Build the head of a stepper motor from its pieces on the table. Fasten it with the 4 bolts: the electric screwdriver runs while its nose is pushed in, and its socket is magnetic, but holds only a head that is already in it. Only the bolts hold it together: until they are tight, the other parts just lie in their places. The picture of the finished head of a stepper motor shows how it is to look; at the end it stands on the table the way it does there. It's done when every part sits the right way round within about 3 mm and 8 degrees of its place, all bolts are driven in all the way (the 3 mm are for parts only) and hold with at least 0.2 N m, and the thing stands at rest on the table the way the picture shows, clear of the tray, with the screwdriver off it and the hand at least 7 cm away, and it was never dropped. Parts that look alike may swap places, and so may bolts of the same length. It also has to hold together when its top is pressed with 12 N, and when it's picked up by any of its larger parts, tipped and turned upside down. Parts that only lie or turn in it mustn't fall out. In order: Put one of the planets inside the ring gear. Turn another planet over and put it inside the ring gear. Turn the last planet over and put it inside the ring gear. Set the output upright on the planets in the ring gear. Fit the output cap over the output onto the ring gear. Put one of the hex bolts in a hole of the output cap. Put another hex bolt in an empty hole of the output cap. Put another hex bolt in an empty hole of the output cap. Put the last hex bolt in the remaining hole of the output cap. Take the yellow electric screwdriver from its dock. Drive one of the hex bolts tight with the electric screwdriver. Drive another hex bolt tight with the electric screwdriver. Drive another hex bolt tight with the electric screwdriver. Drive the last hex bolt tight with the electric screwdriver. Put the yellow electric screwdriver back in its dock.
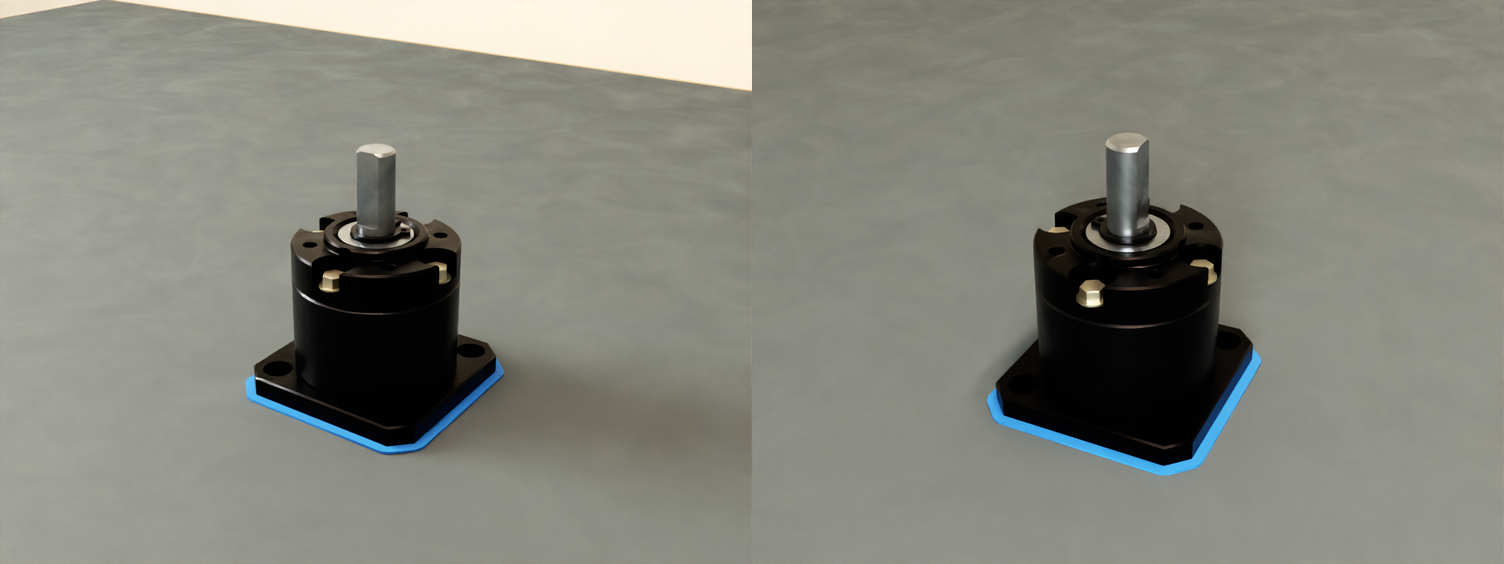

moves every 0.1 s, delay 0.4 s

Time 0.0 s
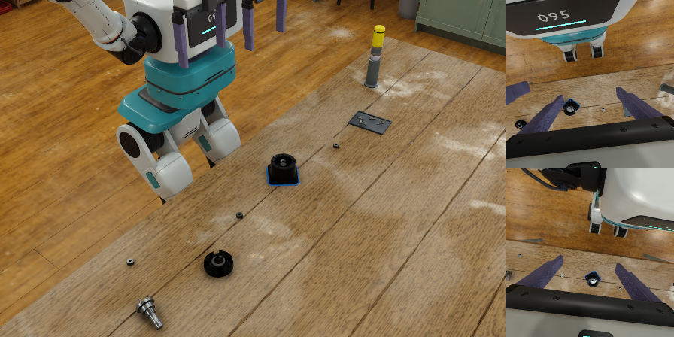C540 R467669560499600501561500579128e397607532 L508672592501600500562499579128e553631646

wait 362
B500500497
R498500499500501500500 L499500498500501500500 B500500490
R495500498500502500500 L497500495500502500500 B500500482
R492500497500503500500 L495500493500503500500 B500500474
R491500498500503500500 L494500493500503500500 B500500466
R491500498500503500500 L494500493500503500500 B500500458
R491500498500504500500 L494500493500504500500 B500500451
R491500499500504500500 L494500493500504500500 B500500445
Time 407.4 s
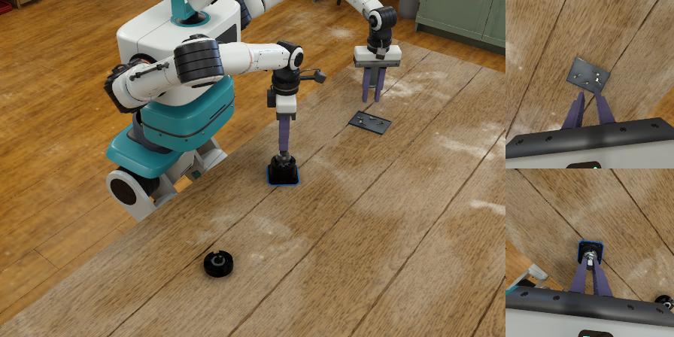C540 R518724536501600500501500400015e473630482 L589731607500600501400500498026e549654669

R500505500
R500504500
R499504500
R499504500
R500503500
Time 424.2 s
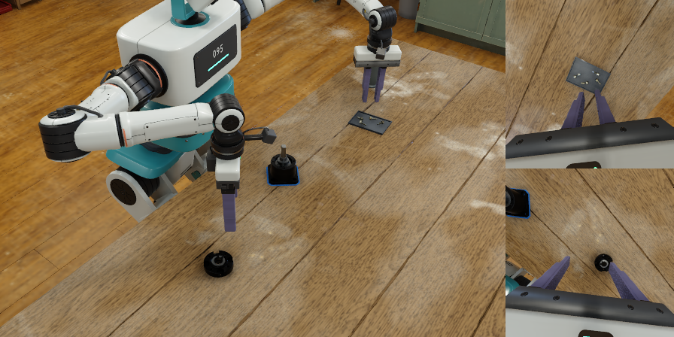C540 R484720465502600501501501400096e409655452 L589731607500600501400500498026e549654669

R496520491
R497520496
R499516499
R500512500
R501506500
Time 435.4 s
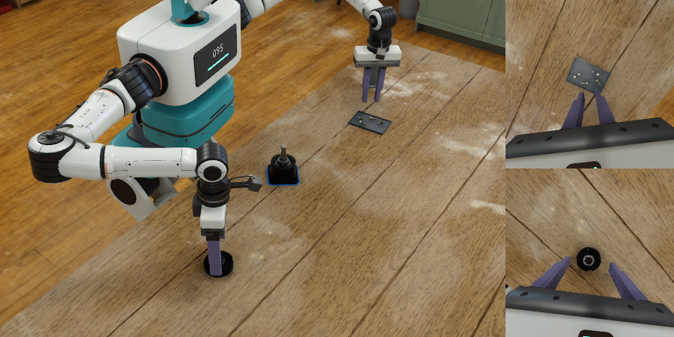C540 R478737454501600500494500400099e404663452 L589731607500600501400500498026e549654669

R500505500500520500500
R500505500500515500500
R500508500500509500500e499506500
R500512500 Le500499500
R500512500e500505499
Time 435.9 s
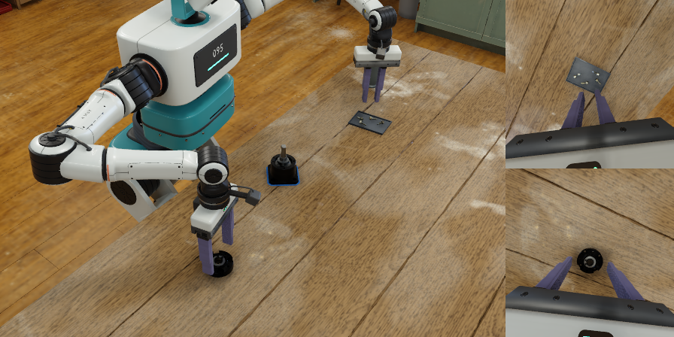C540 R478740455501600499454499411086e404664452 L589731607500600501400500498026e549654669

R500510500500500500460
R499508500500500500460
R501502500500500499460
R500500500
R500499500500500500460
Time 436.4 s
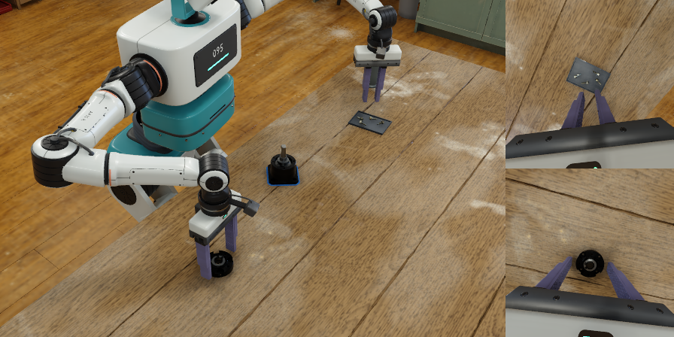C540 R478746455500600499446499416086e404666451 L589731607500600501400500498026e549654669

R500500500500500500490
R500499500500500500490
R500499500500500500490
hold
hold
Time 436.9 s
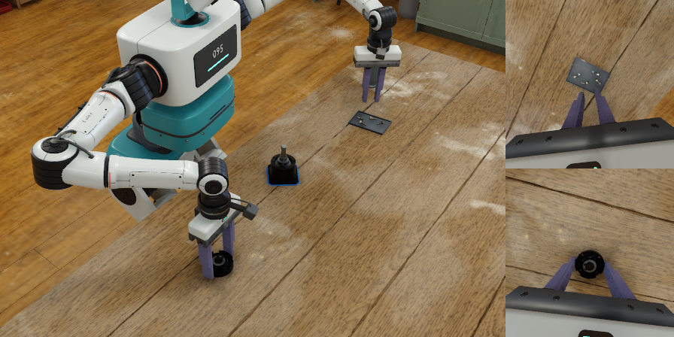C540 R478746455501600499446500416068e404667451 L589731607500600501400500498026e549654669

R500500500
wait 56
R500499500
R500493500500499500500
R500483500500498500500
R502474503500495500500
R504469508500492500500
R508468514500490500500
R512469520500487501500
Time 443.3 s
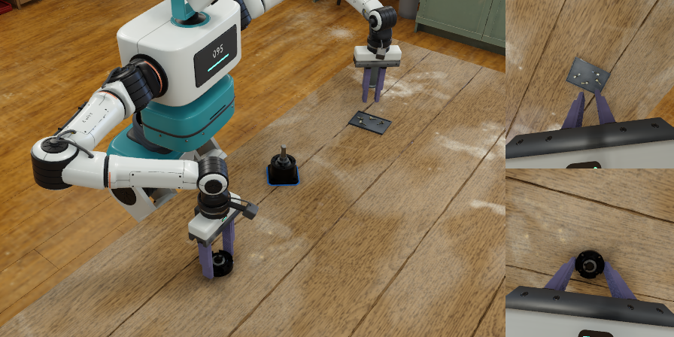C540 R478744455501600499447500415068e403666452 L589731607500600501400500498026e549654669

R515472526500485501500e521481498
R518476532500484500500
R519480536500482500500
R520483540501480500500
R521486543501479500500
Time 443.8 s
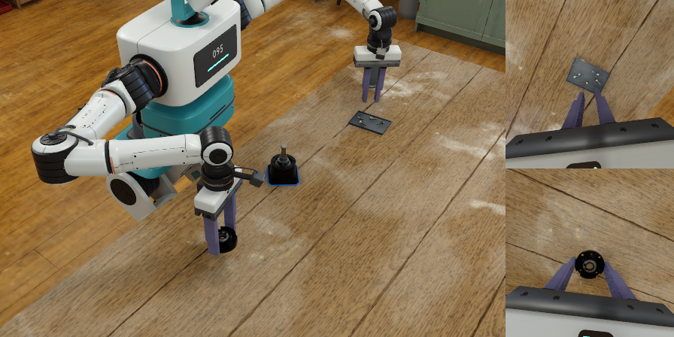C540 R483728462501600499464499407068e410660451 L589731607500600501400500498026e549654669

R521488545501478500500e537479505
R522490546501477500500
R523491545500477499500
R522492545501477499500
R521491546501478500500e540485517
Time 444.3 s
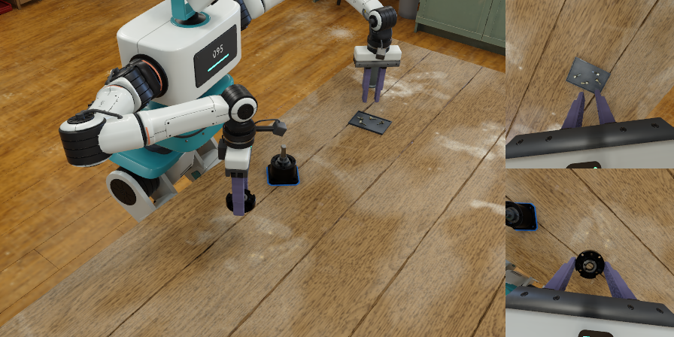C540 R493718484501600499501499400068e428649452 L589731607500600501400500498026e549654669

R521492545501479500500
R521493542500481499500
R519495539501483499500
R518496538501485500500
R517498535501488500500e530494523
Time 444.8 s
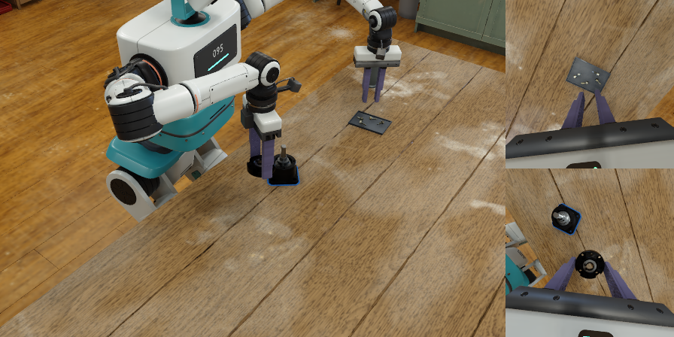C540 R505713509501600500543499410068e452641461 L589731607500600501400500498026e549654669

R516502530500490499500
R513507523500491499500
R509514517501493500500
R505515510501496500500
R502513504500498499500
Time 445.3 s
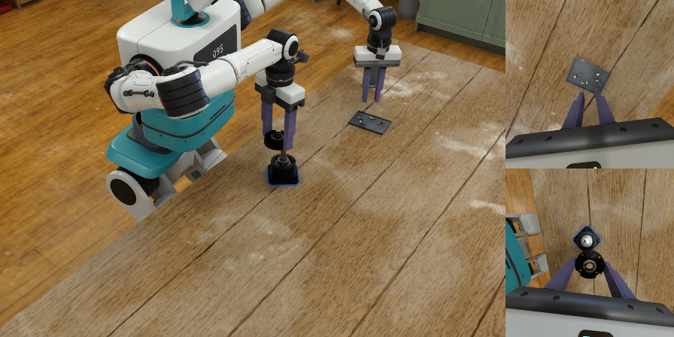C540 R515711530501600500567500426068e470638473 L589731607500600501400500498026e549654669

R500507501
hold
hold
R500500500
hold
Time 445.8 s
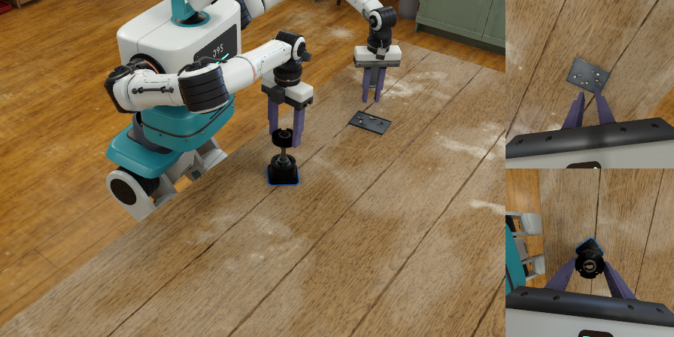C540 R519718536501600501574499433068e475641476 L589731607500600501400500498026e549654669

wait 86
R500501500
R499505500
R499510500
R500511500
R500510500
R499509500
R499507500
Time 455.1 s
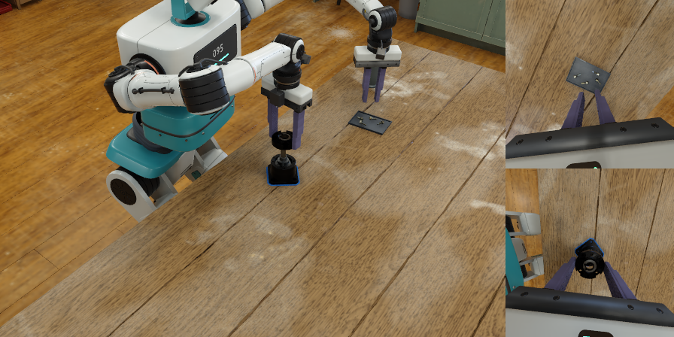C540 R519720536501600501574499433068e475642476 L589731607500600501400500498026e549654669

hold
hold
hold
hold
hold
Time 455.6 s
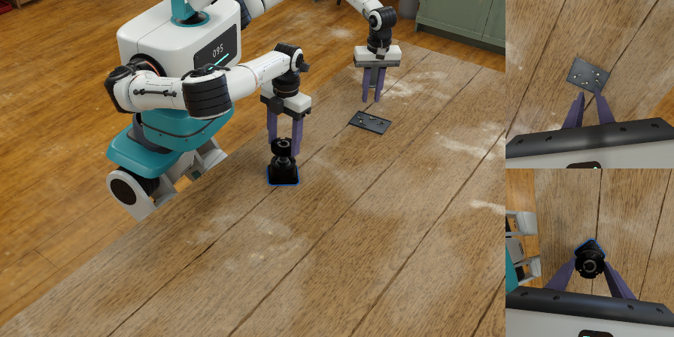C540 R518725536501600501574499433068e476644475 L589731607500600501400500498026e549654669

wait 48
R500501500
R500503500
R500505500
R500505500
R500505500
R500506500
R500505500
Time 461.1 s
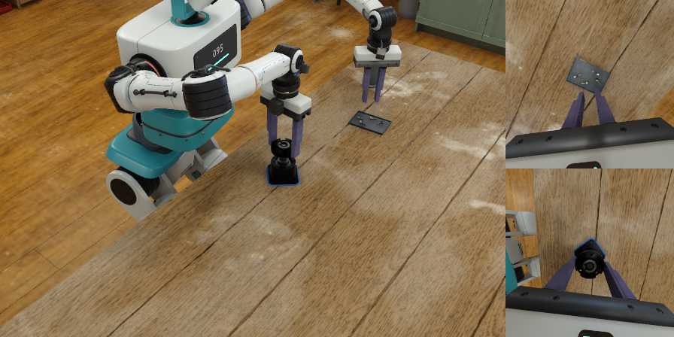C540 R518726536501600501574499433068e477645475 L589731607500600501400500498026e549654669

R500505499
R500506499
R500506500
R500505500
R500505500
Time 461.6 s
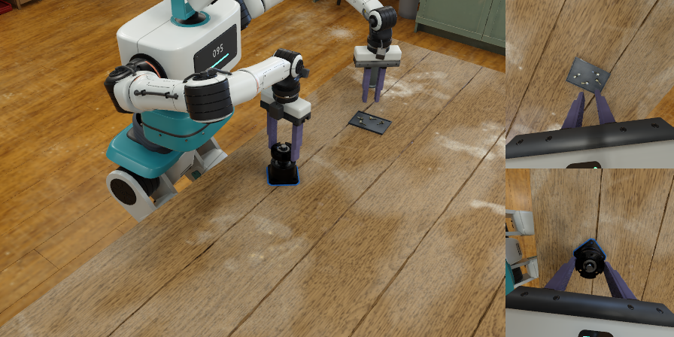C540 R518729536501600501574499433068e477646475 L589731607500600501400500498026e549654669

R500505500
R500505500
R500505500
R500505500
R500504500
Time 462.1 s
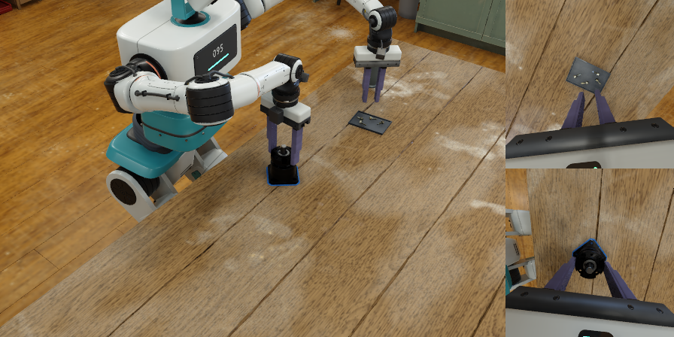C540 R518732536501600501574499433068e478648475 L589731607500600501400500498026e549654669

R500503500
hold
hold
hold
hold
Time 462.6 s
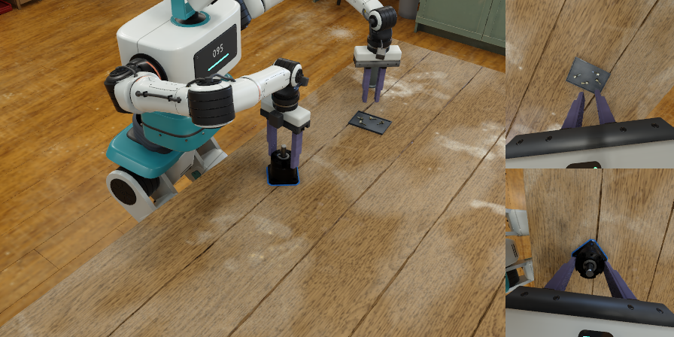C540 R519735536502600501574499433068e478649475 L589731607500600501400500498026e549654669

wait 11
R499502499500500500516
hold
hold
hold
hold
R500496501
R501491500e498492502
R501485500
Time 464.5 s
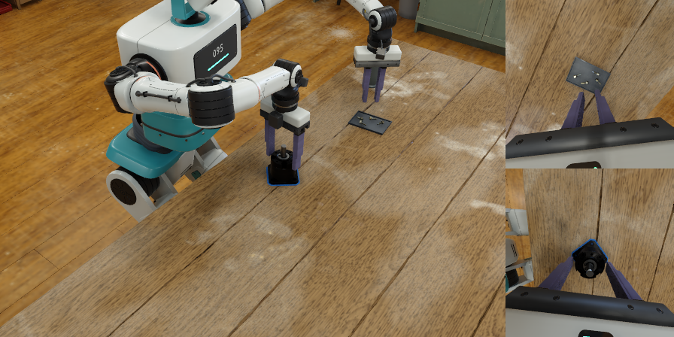C540 R518735536502600501574499433084e478649475 L589731607500600501400500498026e549654669

R500482500
R500480500
R499477500
R499479499
R500484500
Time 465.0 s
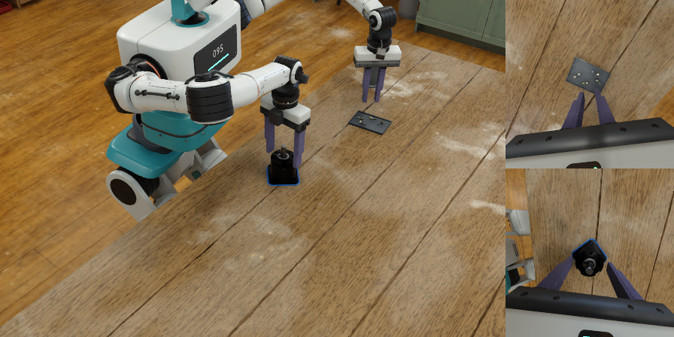C540 R518731536502600501574499433084e477645475 L589731607500600501400500498026e549654669

R500492500
R500497500
hold
hold
hold
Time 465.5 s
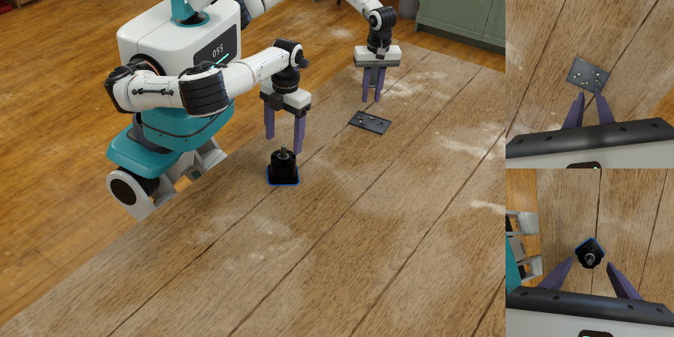C540 R518720536502600501574499433084e475642475 L589731607500600501400500498026e549654669

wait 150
L500500500500499500500
L501500498500495500500
L502500496500489500500
L503500494500481501500
L504500492499474501500
L505501491500469500500e504494490
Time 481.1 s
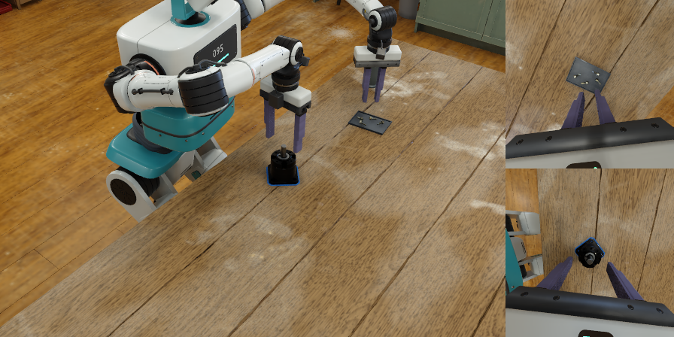C540 R518720536502600501574499433084e475642475 L589731607500600501400500496026e550654668

L506501491500465500500
L506501491500463500500
L504502492500463501500e504504492
L503501492500463501500
L504501492500462501500
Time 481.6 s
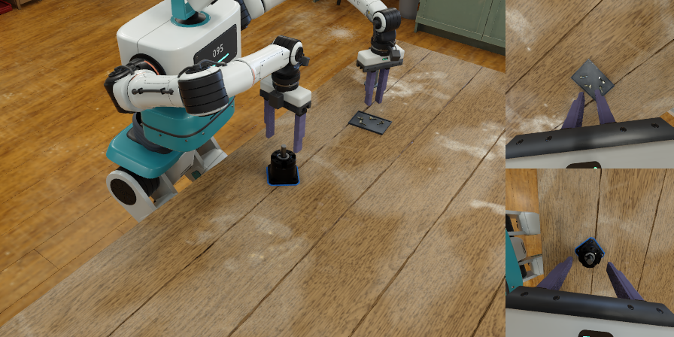C540 R518720536502600501574499433084e475641475 L591731603499600501412499452026e552652663

L505502492500462501500
L504504492501463501500
L503506493501465501500
L502507495501468500500
L501507497501473500500
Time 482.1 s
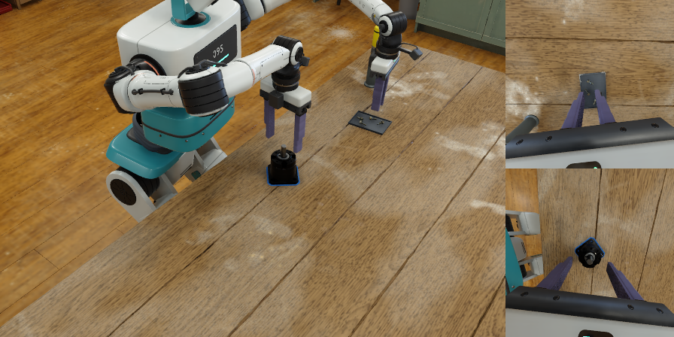C540 R518720536502600501574499433084e475642475 L593732597497600499465498406026e554653659

L500507498500478500500
L500508499500485500500
L500508500500492500500
L501505500
hold
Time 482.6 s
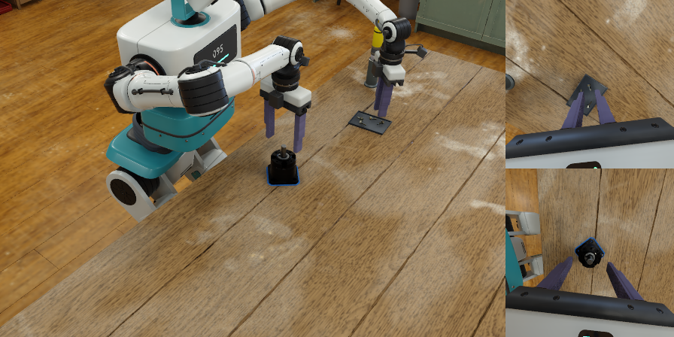C540 R518720536502600501574499433084e475642475 L594735594497600499524499403026e555653655

L500500500
hold
hold
hold
hold
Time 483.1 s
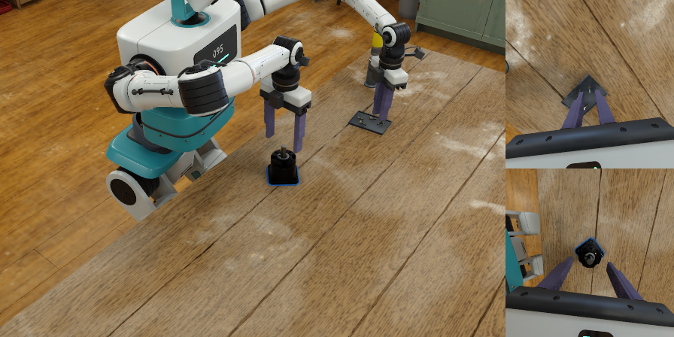C540 R518720536502600501574499433084e475642475 L595738594497600498535499406026e555654655

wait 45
L500500500500500500491
L500503500
L499508499500502500486
L499511499500503500500
L499511498
L499509499500501500500
L500507500
L500506500
L500506501
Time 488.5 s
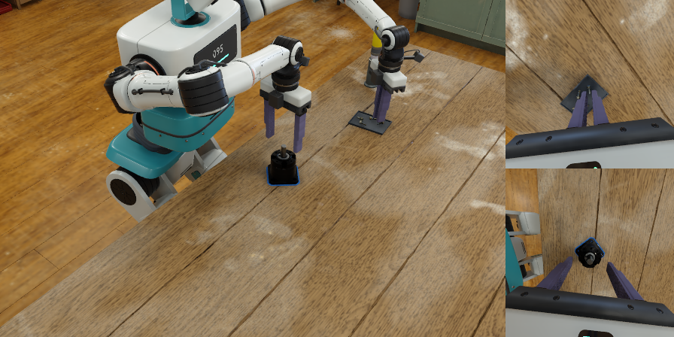C540 R518720536502600501574499433084e475642475 L594741594497600498532499405012e556655654

L500504501
L500502500
L500500500500500500488
L500500500
hold
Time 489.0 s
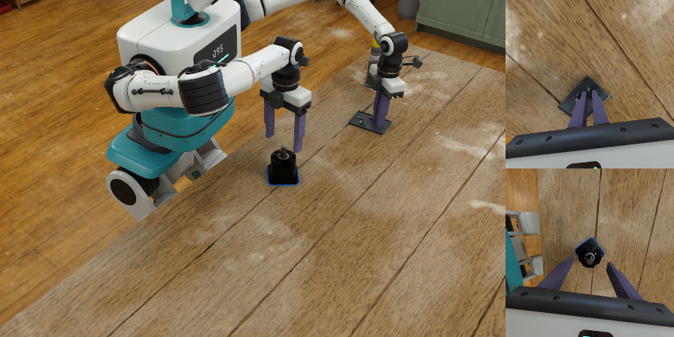C540 R518720536502600501574499433084e475642475 L594745594497600498532499405012e556657654

hold
hold
hold
hold
hold
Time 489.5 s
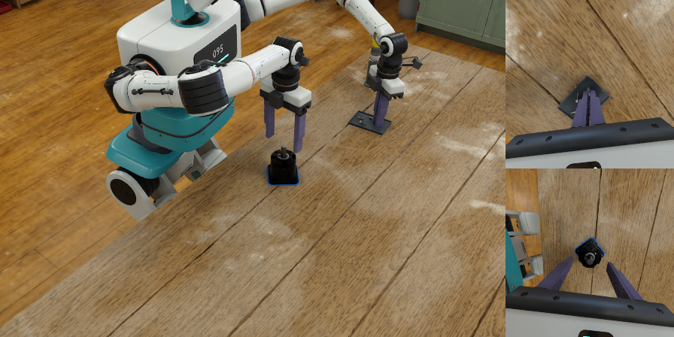C540 R518720536502600501574499433084e475642475 L594745594497600498532499405004e556657654

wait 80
R501500500500502500496 L500498500
R503499499500507501500 L500490500500501500500
R506497499501514501490 L498482498498504501500
R508495499501522500500 L493475492494510502500
R508494499501529500492 L488472486490517503500
R509493499501534501500e499490504 L482476479487523503500
R509493498502537501492 L476482474485526503500
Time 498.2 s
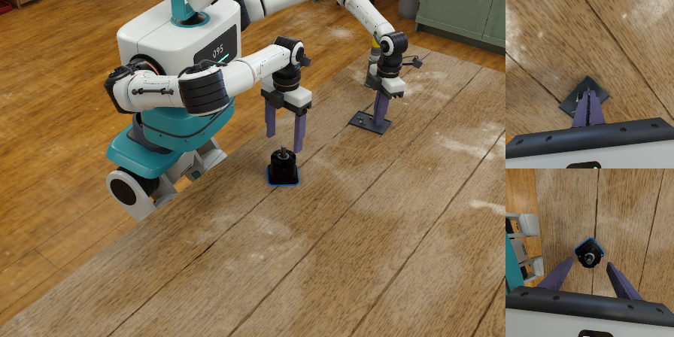C540 R519720535501600501569500427084e475641476 L594742593497600498530499405004e556656655

R509494498502538501500 L473488471483529502500
R508495497501538502492 L471492470480530500500
R508494498501538503500 L472493469478530498500
R508494499501538502492e498490507 L473494470477530496500
R508496499501538502500 L474495471477529494500
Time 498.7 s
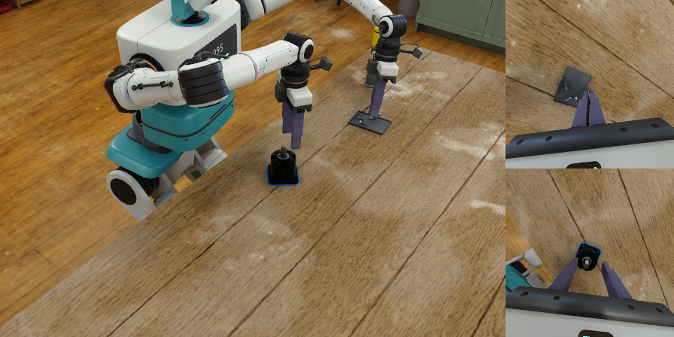C540 R524716535501600503514503401059e474637477 L584730584488597479492478403004e554656661

R508496499501538503492 L474496472476527493500
R508495499501538503500 L473496472475526491500e497514508
R508495499501537503492e499490507 L472495472474525489500
R508495499501537504500 L473494472473524487500
R509494499501538504500 L474495472473522486500
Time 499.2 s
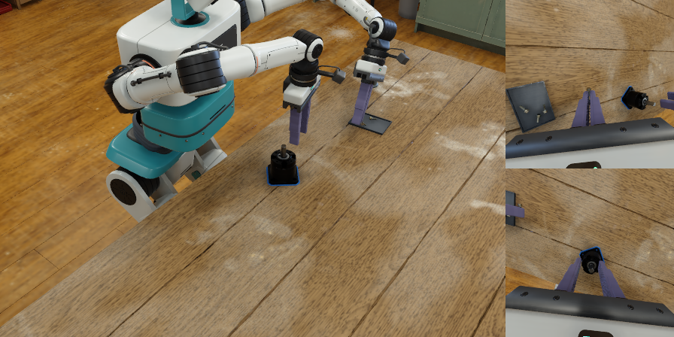C540 R529713534499600506444504417035e474633481 L569727568474584452441447439004e553665666

R509496498501538504500 L473495471473520485500
R510496498501537504500 L471493470472518484500
R510499498501534504500 L471493471474516484500
R509502499500531504503 L473494473477513485500
R506505500500525504500 L477495477481509487500
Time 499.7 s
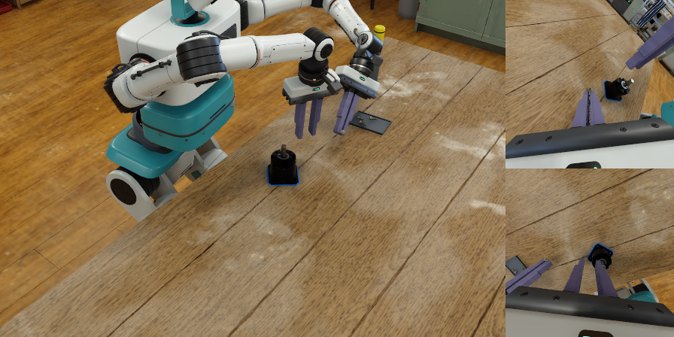C540 R534711533497600509403500475027e474628485 L555725553464562430414449500004e552674668

R503507501500519503500 L481496481485506490500
R501508501500512501500 L487498486490504493500
R500507502500505500495 L491499491494503496500
R500505501
L499500500499500500500
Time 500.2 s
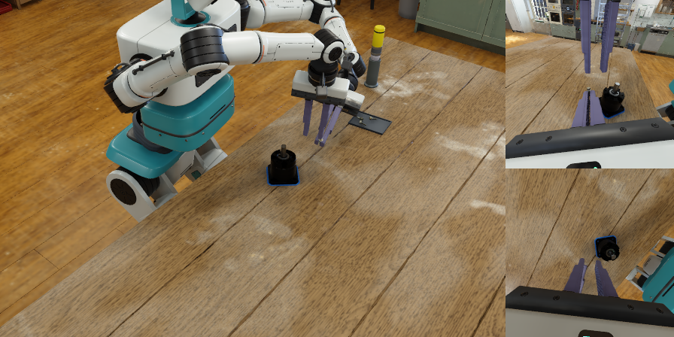C540 R538711532496599512406492532029e476627489 L541722538459539418409483538004e553686665

R500500500500500500500
hold
L500500500
hold
hold
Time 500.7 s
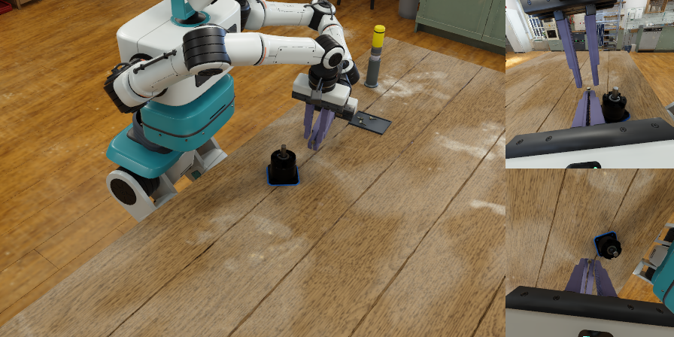C540 R538714533496599512408492539025e476627489 L537722535458534416410491542004e552688664

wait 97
R500500500500500500495
R500503500
R500506501500500500490
R499508501
R499507501
R500504501
hold
hold
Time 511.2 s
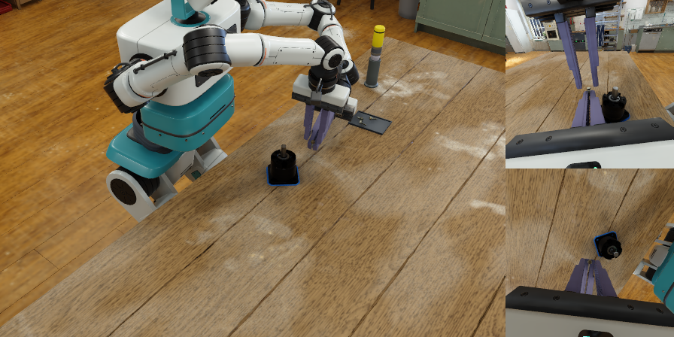C540 R538716533496599512409492539015e477628489 L537722535458534416410491542004e553688664

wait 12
R500500500500500500485
hold
hold
hold
hold
hold
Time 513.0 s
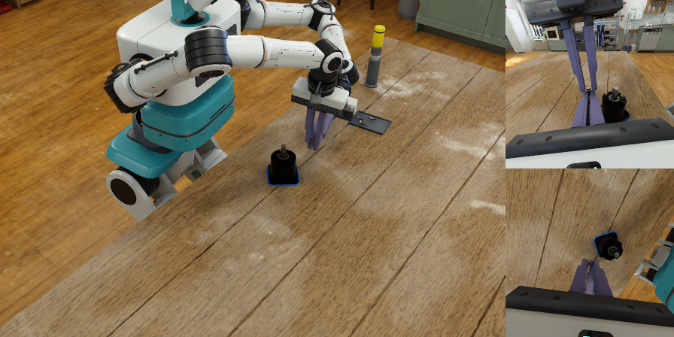C540 R538717533496599512409492539015e477628489 L537722535458534416410491542004e553688664

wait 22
L500500500500500500514
L500500500500500500510
hold
hold
R500498500 L501500501
R500491499500498500500 L504498508501500500500
R497485499499494499500 L507495516504500501500
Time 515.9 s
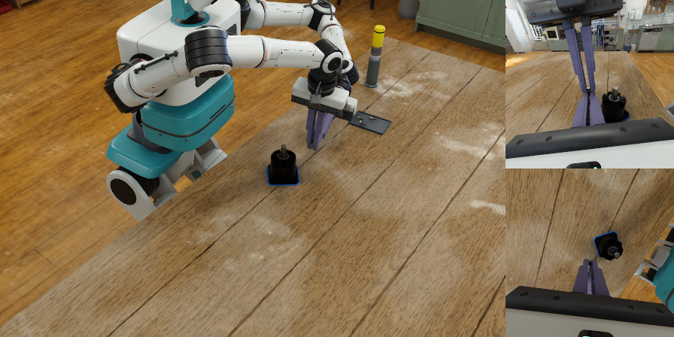C540 R538717533496599512409492540008e477628489 L537722535458534416410491542017e553688664

R484490504496484497500 L512495523510500503500
R474499508493476496500 L516497528517500505503
R475511507492474497500 L520500533522499506500
R482521504493477498500e501497506 L524503536526498506506
R491525502496486499500 L527506537531496506500
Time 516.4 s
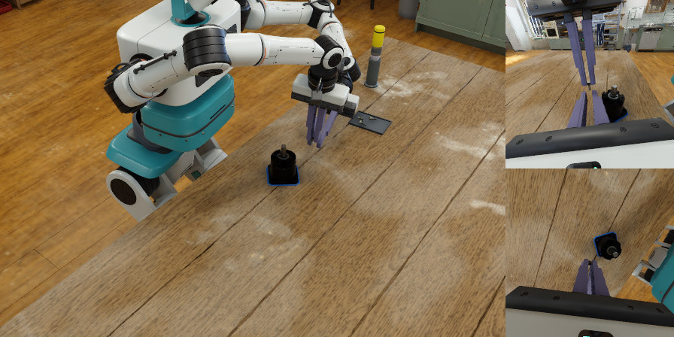C540 R536713533497599511406493533008e475626489 L540720540457538418410488541014e551684667

R497524500499494500500 L529508538534494505500e508473485
R499518500e506506500 L529508538535493504500
R500512501 L529507538536491502504e510475475
R499506500 L529507538536490500500
L530505538535489497500
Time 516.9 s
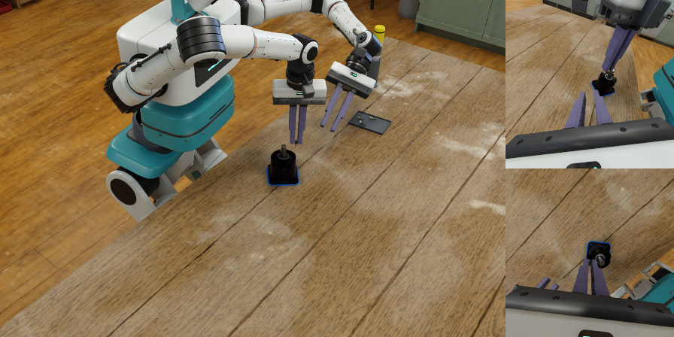C540 R527722536500600498400499496008e476624491 L553721559455567441411461523020e553671666

R500500500500500499500 L529508538534489495500
L527509537531489494500
L525510535527490493500
L522512532524491492505e502491482
L518514528520493492500
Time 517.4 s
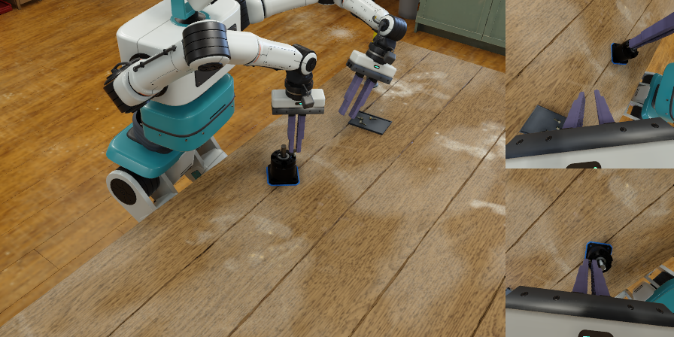C540 R526726536500600499400499495008e476625491 L569724580462591486411460478024e558660653

L513515524516494493500
L508517519513495494500
L504517514510497495505
L500514508506498496497
L498510505
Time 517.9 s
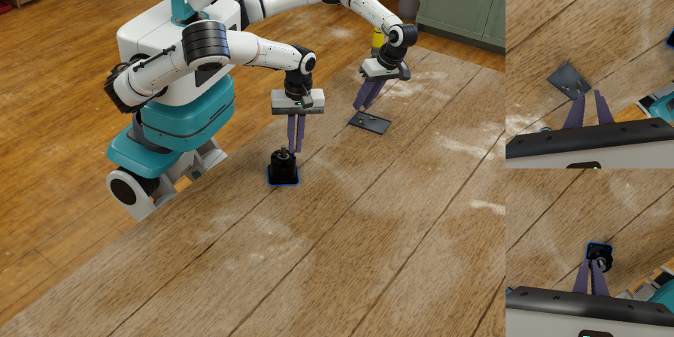C540 R526726536500600499400500495008e476625491 L580729596473594522414488450024e559657644

hold
hold
L500500499
hold
hold
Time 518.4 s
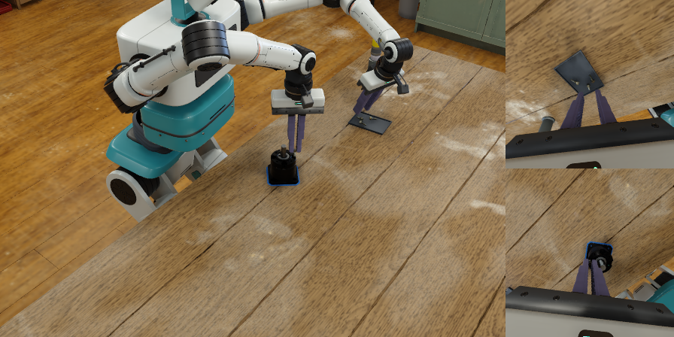C540 R527726536500600499400500495008e476625491 L581737602478592533417500445026e559659643

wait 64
R500502500
R500504500
R499505500
R499505500
hold
R500501500
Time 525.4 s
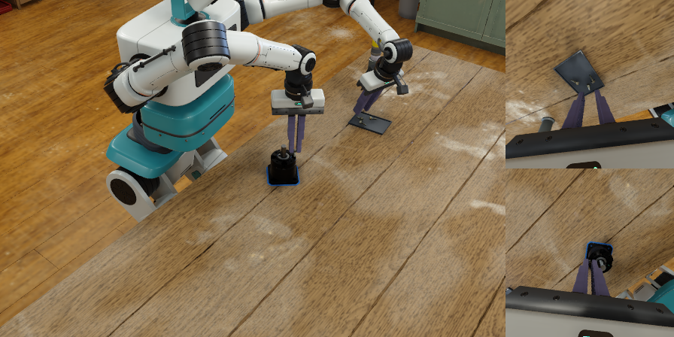C540 R527727536500600499400500495008e476626491 L581737602478592533417500445026e559659643

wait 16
R501500499
hold
R500501500
hold
hold
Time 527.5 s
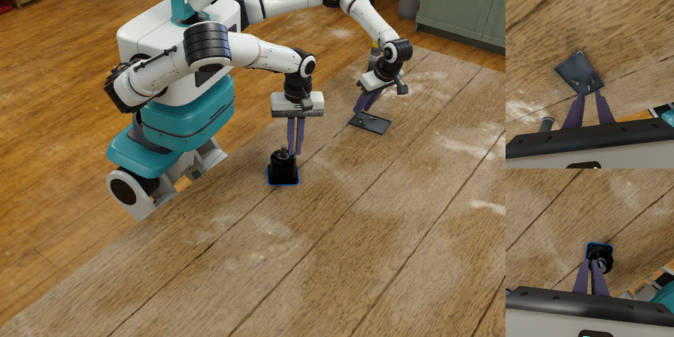C540 R527728536500600499400500495008e477626491 L581737602478592533417500445026e559659643

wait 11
R500503500
R500505500e500506500
R500504500
hold
hold
